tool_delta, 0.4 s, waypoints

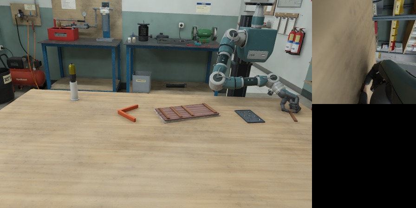R 781 526 1206, -19 66 -72, 97 0 -26, 7, tips 17 31 105, 18 63 106, 7 44 69, -10 40 62, -21 39 56. Base. Camera 527, 2 38 92, 100 -4 0

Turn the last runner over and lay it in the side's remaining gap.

R502499502500500500505t500497501i499503502m500500501r500501500l499501501 B500500500
